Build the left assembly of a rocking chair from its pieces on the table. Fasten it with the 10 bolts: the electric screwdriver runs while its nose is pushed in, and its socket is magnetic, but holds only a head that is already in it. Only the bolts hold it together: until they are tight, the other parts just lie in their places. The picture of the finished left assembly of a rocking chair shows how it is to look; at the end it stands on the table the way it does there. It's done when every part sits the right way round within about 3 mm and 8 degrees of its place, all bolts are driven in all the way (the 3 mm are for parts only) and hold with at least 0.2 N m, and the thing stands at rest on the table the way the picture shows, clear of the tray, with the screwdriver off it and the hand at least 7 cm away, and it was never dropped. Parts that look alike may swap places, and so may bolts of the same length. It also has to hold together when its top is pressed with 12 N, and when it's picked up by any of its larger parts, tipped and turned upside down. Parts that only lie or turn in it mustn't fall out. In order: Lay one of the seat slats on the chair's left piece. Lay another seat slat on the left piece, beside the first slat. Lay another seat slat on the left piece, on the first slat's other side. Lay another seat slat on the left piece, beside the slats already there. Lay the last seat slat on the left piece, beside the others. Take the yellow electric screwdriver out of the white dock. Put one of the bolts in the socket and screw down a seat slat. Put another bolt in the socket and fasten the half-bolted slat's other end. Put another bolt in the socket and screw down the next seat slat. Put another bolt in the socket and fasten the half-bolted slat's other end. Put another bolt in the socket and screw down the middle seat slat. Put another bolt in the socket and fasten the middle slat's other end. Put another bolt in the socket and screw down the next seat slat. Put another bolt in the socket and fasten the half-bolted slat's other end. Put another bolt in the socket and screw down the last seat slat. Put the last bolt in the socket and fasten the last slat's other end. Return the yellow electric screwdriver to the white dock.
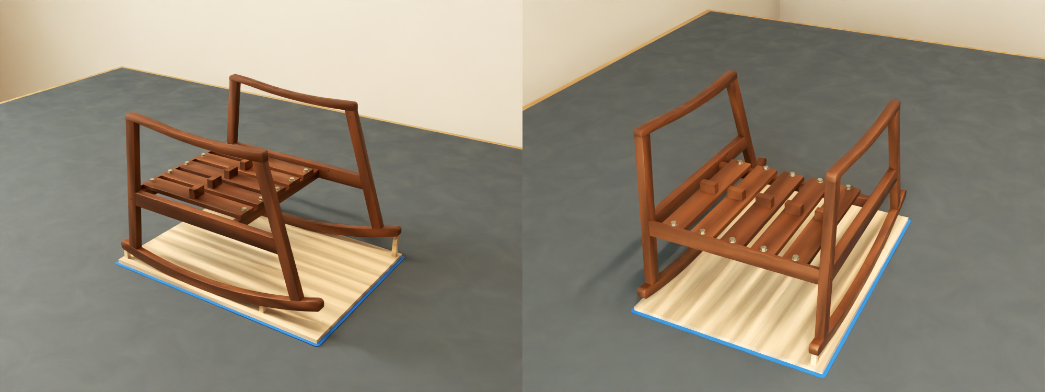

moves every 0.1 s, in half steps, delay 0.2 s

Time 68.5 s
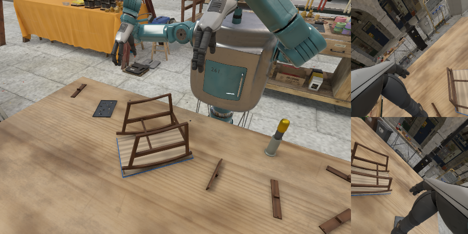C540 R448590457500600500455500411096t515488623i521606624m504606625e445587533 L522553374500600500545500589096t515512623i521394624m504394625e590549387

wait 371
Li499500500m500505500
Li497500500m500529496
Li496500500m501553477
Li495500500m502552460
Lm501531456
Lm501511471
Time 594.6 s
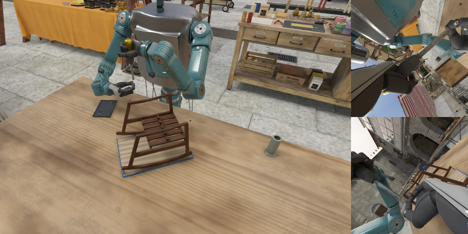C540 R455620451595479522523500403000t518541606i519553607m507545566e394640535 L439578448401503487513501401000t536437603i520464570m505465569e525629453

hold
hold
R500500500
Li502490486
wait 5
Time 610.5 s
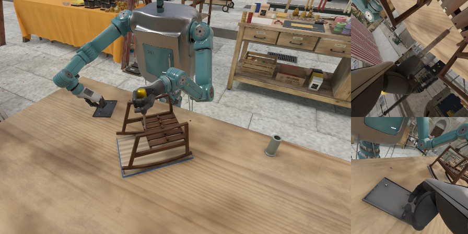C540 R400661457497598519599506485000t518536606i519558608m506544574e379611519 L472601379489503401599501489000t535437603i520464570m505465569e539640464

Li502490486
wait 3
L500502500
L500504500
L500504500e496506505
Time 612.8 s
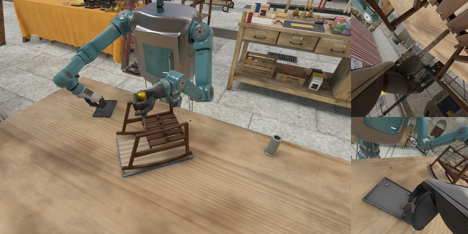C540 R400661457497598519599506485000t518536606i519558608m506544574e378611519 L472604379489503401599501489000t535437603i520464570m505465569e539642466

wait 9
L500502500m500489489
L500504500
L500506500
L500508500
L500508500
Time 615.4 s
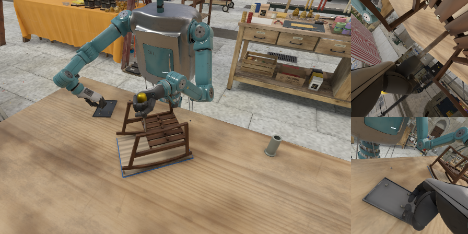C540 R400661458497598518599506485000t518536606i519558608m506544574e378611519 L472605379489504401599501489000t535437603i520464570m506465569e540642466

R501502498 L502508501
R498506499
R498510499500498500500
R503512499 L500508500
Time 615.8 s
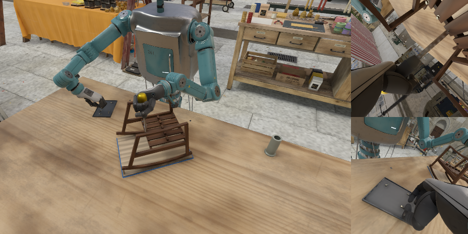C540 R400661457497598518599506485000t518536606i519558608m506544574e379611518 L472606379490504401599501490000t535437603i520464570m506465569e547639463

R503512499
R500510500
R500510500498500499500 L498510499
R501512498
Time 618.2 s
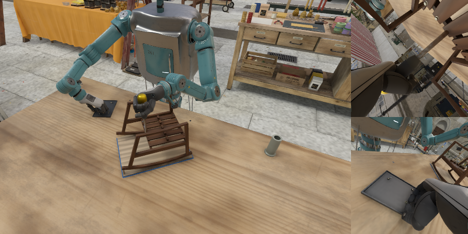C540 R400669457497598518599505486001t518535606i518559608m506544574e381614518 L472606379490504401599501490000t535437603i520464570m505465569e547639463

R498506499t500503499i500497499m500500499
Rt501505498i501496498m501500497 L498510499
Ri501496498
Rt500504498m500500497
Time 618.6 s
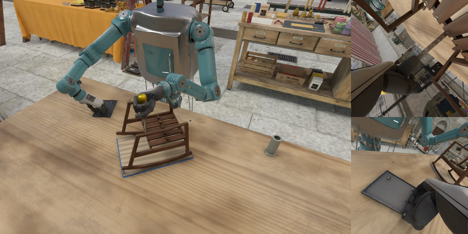C540 R400669457498598517599505486000t518538605i519556606m506544573e381614518 L472607379490504401599501490000t535437603i520464570m505465569e547639463

R500504500t500502499i500498500m500500497
Rt500502499i500498500m500500497 Lm501488490
Ri500497500m500500497
Rt500503499m500500497
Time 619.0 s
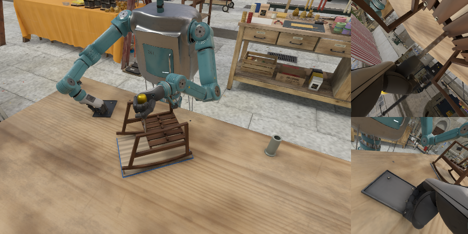C540 R400670457498598517599505486000t518540604i519554606m507544569e381614518 L472607379489504401599501489000t535437603i520464570m505465569e547639463

Rm500500497
Ri500497499m500500497
Rt500504499m500500497
R498502499m500501498
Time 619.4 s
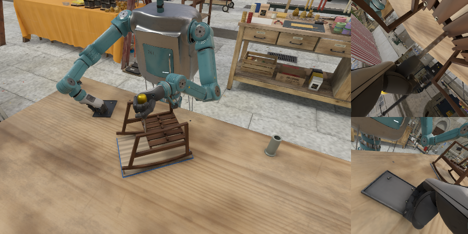C540 R400670457498598517599505486000t518540605i519554606m507544565e381614518 L472607379489504401599501489000t535437603i520464570m506465569e547639463

hold
Ri501496498
hold
hold
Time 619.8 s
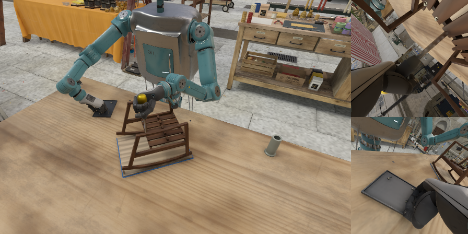C540 R400669457497598517599505486000t518541605i519554606m507545563e381614518 L472607379489504401599501489000t535437603i520464570m506465569e547639463

hold
hold
Lm500489489
R500500500t500503499i500497499
R500492500t500502499 L500502500
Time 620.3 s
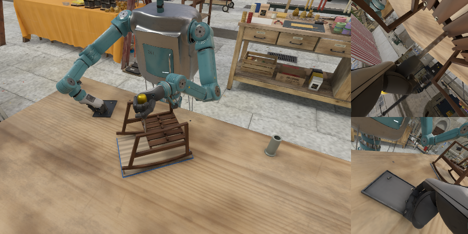C540 R400669457497598517599505486000t518541605i519554606m507545563e381614518 L472607379489504401599501489000t535437603i520464570m506465569e547639463

R500486500t500501499i500498499 L500496500
R501480498m500500501 L497494501
R501482498t500501500i500499500m500500502 L497490501
R500488500m500499503 L499482502
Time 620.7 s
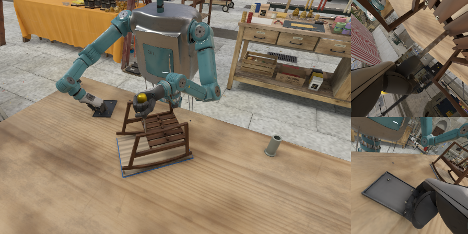C540 R400667457497598518599505486000t518540605i519554607m507545563e380613518 L472606379489504401599501489000t535437603i520464570m505465568e547639463

R500492500m500499503 L501476503
Rm500500503 L502482501
R502498501m500500502 L501490498
Rm500500502
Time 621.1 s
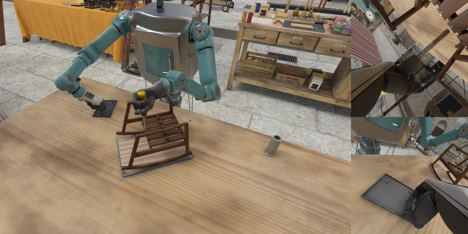C540 R400665457497598517599505486000t518540606i519554607m507544567e380613518 L472602379489503401599501489000t535437603i520464570m505465569e547638461

R499500502
Lm501488490
hold
Rm500500501
hold
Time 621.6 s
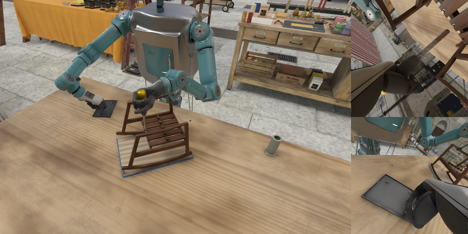C540 R400665457497598518599505486000t518540606i519554607m507544569e380613518 L472602379489503401599501489000t535437603i520464570m506465569e547637461

R500500500
hold
hold
hold
hold
hold
Lm500489489
hold
hold
hold
hold
Lm500488490
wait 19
R502498501i500498499
R506486500503502499500t500502499i501497498m500500499 L500492500
R515474499507504498500m500500498 L502484501
R531464497514510497500 L501476503
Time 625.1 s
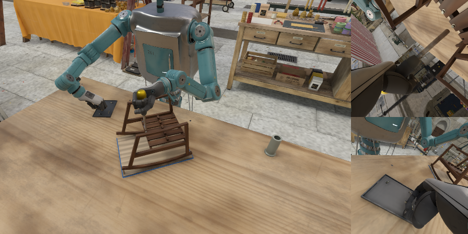C540 R401664457498598518599505486000t518540606i519554607m507544569e380612518 L472602379489503401599501489000t535437603i520464570m506465569e546637461

R545460493522516493500m500501498 L500470504
R548464492525518490500m500501498 L496464511502504501500
R541470492527520491500 L490460520502508501500
R537474492527520491500 L485460529500510500500
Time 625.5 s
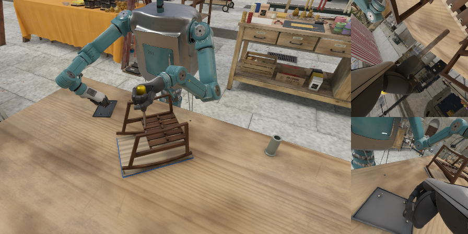C540 R409656456504595531597503477000t518540606i519553607m507544566e383610514 L472596380488503401599501488000t535437603i520464570m506465569e546635458

R533478493526520488500 L483460534500510500500
R528480493524520488500 L481462540502512501500e493490489
R522482491524520488500 L482464542502516501500
R522484493525520486500 L481466544500518500500
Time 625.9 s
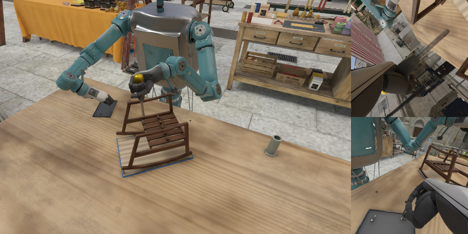C540 R417651456517586547593502463000t518540606i519553607m507545566e388609509 L468587387481503402598501481000t535437603i520464570m506465569e545632455

R523486496523520485500 L482470542500520500500
R520488497523520485500 L482472542500524500500
R520486497523520483500 L479474544503526499500
R520488497522520482500 L479476544502528501500m499489489
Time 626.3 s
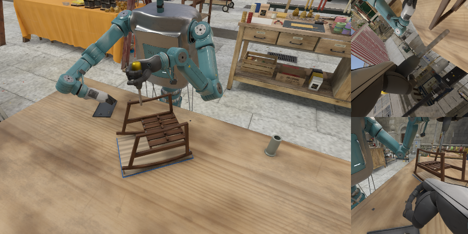C540 R422647455534574558586500450000t518540606i519553607m507545566e391609507 L463581396467503406594501467000t535437603i520464570m506465569e547628452

R518490498522520482500 L481480544500530500500e511484489
R518490498522520481500 L483482545500532500500m500489489
R518490498520520480500 L483486545502532501500
R518490498518520479500 L481488546502532501500
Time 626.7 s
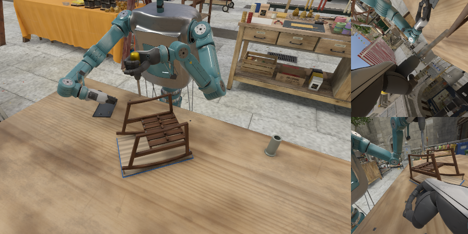C540 R426644454552559562578498437000t518540606i519553607m507545566e393611507 L459577406447503415585501447000t535437603i520464570m505465569e550625450

R518490498518522479500 L478490547500532500500
R518490498518520479500e491526524 L478492547501530498500
R518490498517520478500 L478496547501528498500
R520490499517520477500 L477496549500526500500
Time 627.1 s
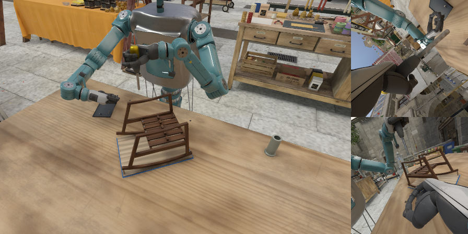C540 R431641454568541560567496426000t518540606i519553607m507545566e392617511 L454575417430503429571502430000t535437603i520464570m505465568e551622448

R521490501515522476500 L477498549500526500500
R522488499515520476500 L477498549501522498500
R523488500514520475500 L477498549503518499500
R525486501514520475500 L477500551502516501500
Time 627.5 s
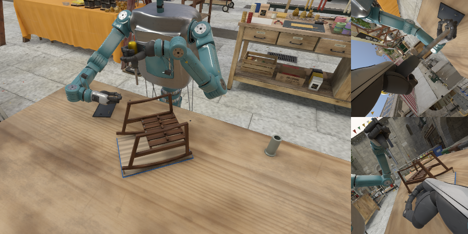C540 R436638453582522553555495416000t518540606i519553607m507545566e391625518 L449575428418503443558501418000t535437603i520464570m505465568e548622448

R527486502512520473500 L476502549500514500500
R530484500512520473500 L478502543501512498500
R532482499512520474500 L482504538501508498500
R537476499510520474500 L486506531501506498500i502489487
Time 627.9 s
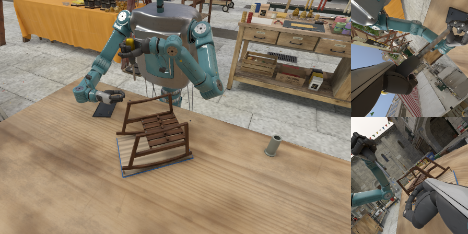C540 R442634453591501541541494409000t518540606i519553607m507545566e393634526 L443575438413503451549502413000t535437603i520464570m505465568e544623448

R544470497508520473500 L489508524500504500500m501488490
R549466499507520475500 L494512515
R548462499507516477500e523526530 L498514506
R532462499504510484500 L500510500
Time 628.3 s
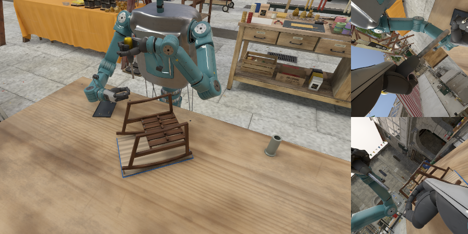C540 R451627452594481527526494404000t518540606i520553607m507545566e398642534 L441577443411503454546502411000t535437603i520464570m506465569e542624449

R515468499 L500508500i502490486
R504478501 L500506500
R499488502t501502499 L500504500
R500494500 L501502498501500498500
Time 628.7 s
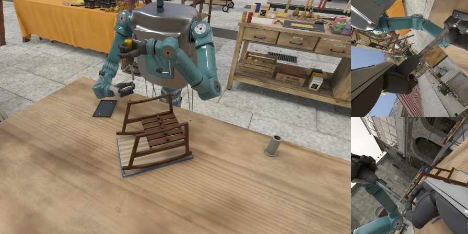C540 R456620451594475523522494403000t518540606i520553607m507545566e399643535 L441579444411503454546502411000t535437603i520464570m506465569e543625450

R500498500
L500498500m500489489
hold
hold
hold
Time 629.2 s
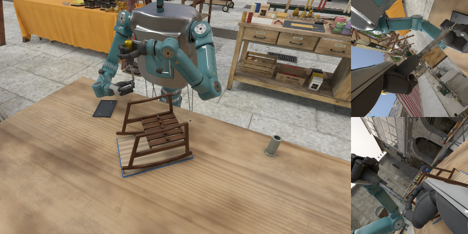C540 R455620452594475523522494403000t519540606i520553607m507545566e399643535 L441579443411503454546501411000t535437603i520464570m506465569e543625450

hold
hold
hold
hold
Li501490485
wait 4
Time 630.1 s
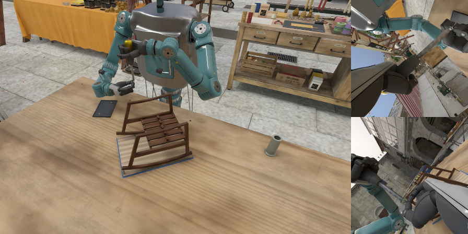C540 R455620452594475523522494403000t519540606i520553607m507545566e399643535 L441579443411503454546501411000t535437603i520464570m505465569e543625450

hold
hold
Li502490486
hold
hold
Lm500489490
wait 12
R500498500500504500500
R500496500500510504500
R499496502499516508500
R499496504498518510500
R499496504501518509500
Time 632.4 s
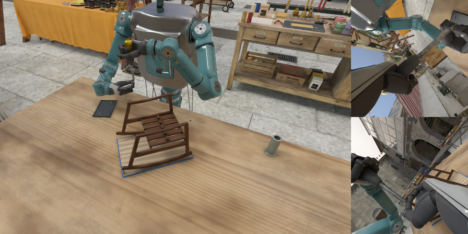C540 R456619451596478516516494401000t519540606i520553607m507545566e397643538 L441579443411503454546501411000t535437603i520464570m505465569e543625450

R499494502501518509500
R499494502502516507500
R499496504500510504500
R499498502499506502500
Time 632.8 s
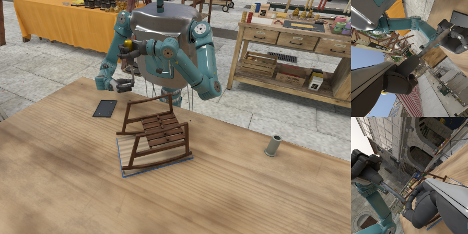C540 R455618451599484504503495400000t519540606i520553607m507545566e394643543 L441579443411503454546501411000t535437603i520464570m505465569e543625450

R498500499500504500500t500502500
R498498499500504500500
R498498499500504500500
R501500498500506500500t500502499
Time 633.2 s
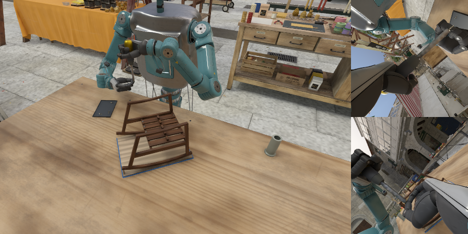C540 R455618451599485500499495400000t519540606i520553607m507545566e393643544 L441579443411503454546501411000t535437603i520464570m505465569e543625450

R503500499t500503498i500498500
R504500501500504500500
R501498503500506500500
R500498504
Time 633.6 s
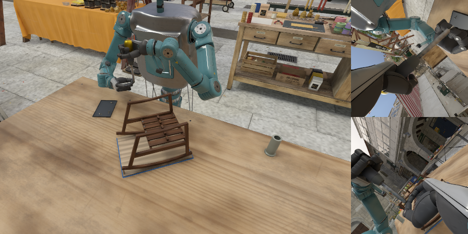C540 R455618451599485497496495400000t518541606i520552607m507545566e393644545 L441579443411503454546501411000t535437603i520464570m505465569e543625450

R499498504500504500500
R499500502500504500500
R498500499500506500500
R499498497
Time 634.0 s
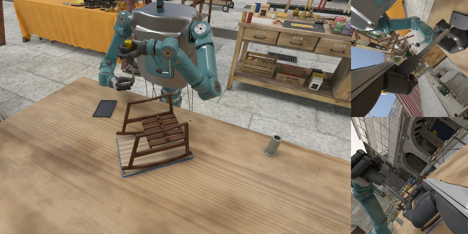C540 R455618452599485493493495400000t518541606i519552607m507545566e392644547 L441579443411503454546501411000t535437603i520464570m505465569e543625449

R501498498500504500500
R503498499500506500500
R502500501500506500500 Li502490485
R502500501500504500500
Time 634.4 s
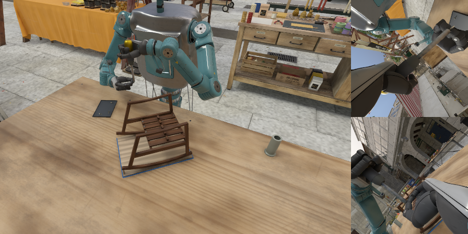C540 R455617451598485490489495401000t518541606i519552607m507545566e392644548 L441579443411503454546501411000t535437603i520464570m505465569e543625449

R500498500500504500500
R500500500500504500500
R498504499
R500508500
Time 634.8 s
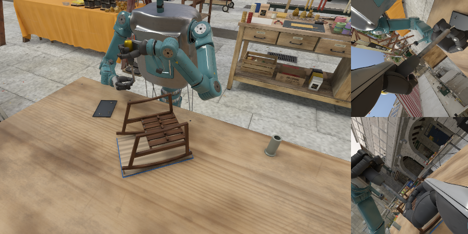C540 R455617451598485486486495401000t518541606i519552607m507545566e392644549 L441579443411503454546501411000t535437603i520464570m505465569e543625449

R500510500
R502512501
R500512500
R499510502 Li503490486
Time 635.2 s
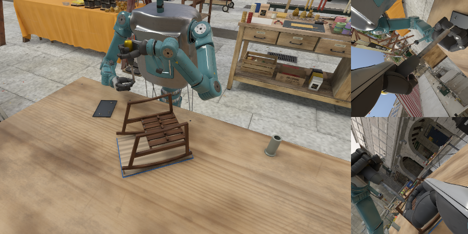C540 R455619451598485486485495401000t518541606i519552607m507545566e393645549 L441579443411503454546501411000t535437603i520464570m505465569e543625450

R499508502t500503499
hold
R500496500 Li502490486
R500496500i500498499
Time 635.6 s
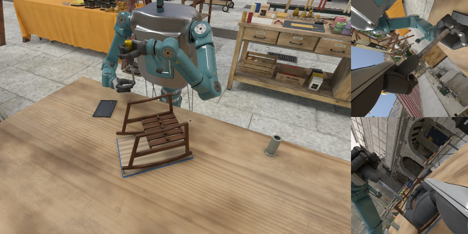C540 R455621451598485486485495401000t518542606i519552607m507545566e394645550 L441579443411503454546501411000t536437603i520464570m505465569e543625450

hold
hold
hold
hold
hold
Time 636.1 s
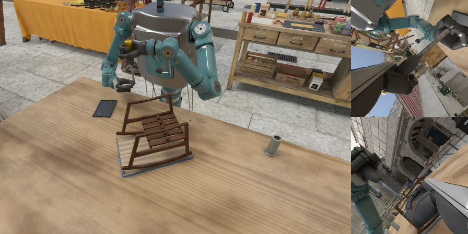C540 R455621451598485486485495401000t518542606i519552607m507545566e394645550 L441579443411503454546501411000t536437603i520464570m505465569e543625450

hold
hold
Li501490486
hold
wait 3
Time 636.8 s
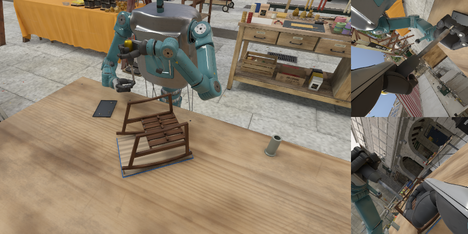C540 R455621451598485486485495401000t518542606i519552607m507545566e394645550 L441579443411503454546501411000t535437603i520464570m505465569e543625450

hold
hold
hold
Li502490486
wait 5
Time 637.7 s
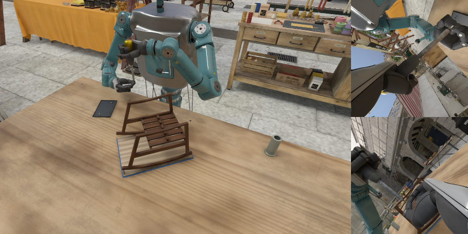C540 R455621451598485486485495401000t518542606i519552607m507545566e394645550 L441579443411503454546501411000t535437603i520464570m505465569e543625450

hold
hold
hold
hold
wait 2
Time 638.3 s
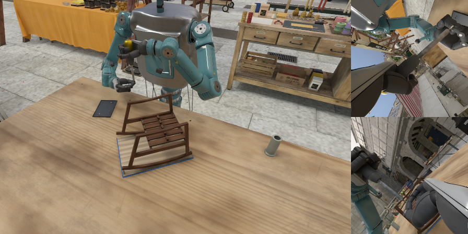C540 R455621451598485486485495401000t518542606i519552607m507545566e394645550 L441579443411503454546501411000t535437603i520464570m505465569e543625450

hold
hold
hold
hold
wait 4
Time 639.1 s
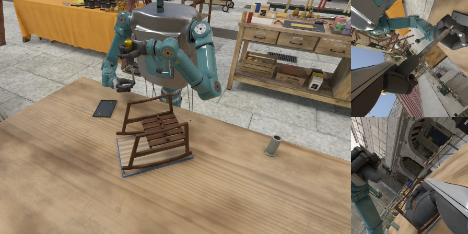C540 R455621451598485486485495401000t518542606i519552607m507545566e394645550 L441579443411503454546501411000t535437603i520464570m505465569e543625450

hold
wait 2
R498500499 L500498500
R485510501500496504500 L507488492
R470520501500488513500 L517476483
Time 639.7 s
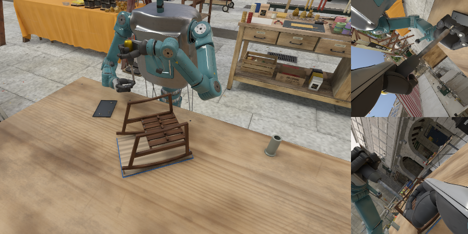C540 R455621451598485486485495401000t518542606i519552607m507545566e394645550 L441579443411503454546501411000t535437603i520464570m505465569e543625450

R456528498499472532500t500501499i500499500m500499501 L537470465
R453530495497454548500t500499499i500501500m500500502 L554468446501502498500
R453526493491444559500t500496500i500504501m500498505 L566470431
R462522494485440563500t500497500m500498505 L572472427500502500500
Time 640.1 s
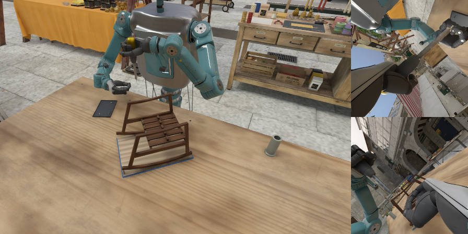C540 R447627452600505506506494400000t518541606i519552607m507544566e387639543 L448573436411504454546501411000t535437603i520464570m505465569e547621447

R471518498476438564500t500497501i499504501m500498504 L577480426500502500500
R477516500469436561500t500498500m499501504 L579486427500504500500m501488490
R478514501462436556500 L576498428
R480514501455436552500t500498500 L576508428501502498500
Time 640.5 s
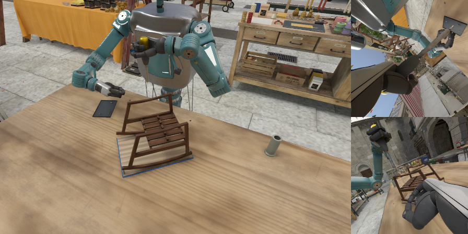C540 R439633452576550541552491415000t518538606i518557608m507542572e384623523 L464569421410503456544501410000t535437603i520464570m506465569e554617447

R479516505449438545500t500499500i500501499 L573522429501504498500
R476520506446438537500t500499500 L571532430
R469530508442438530500t500499500e495474490 L566548433501502498500
R458538510440440523500 L560560437501502498500
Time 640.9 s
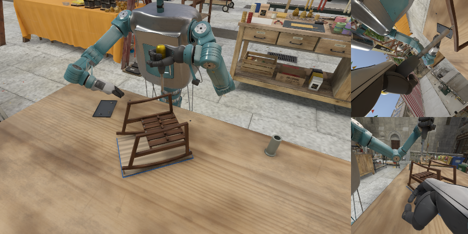C540 R433638453534585541586489451000t518536606i518558608m506543574e386612512 L480573406409503459541501409000t535437603i520464570m506465569e558616447

R445550511454454515500 L554570441501502498500
R434560510471472508500 L547576447
R433564507486488503500 L539576459
R441558504496496500500 L528574472501500496500m500489490
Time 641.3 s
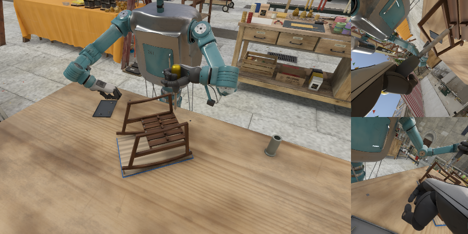C540 R421649454512598518598490486001t518535606i518559608m506543574e383612515 L492586394408502460540501408000t535437603i520464570m506465569e560617448

R461546502 L514562486
R482536502 L504546495
R496524500 L500526500m499489490
R498514499 L499512502
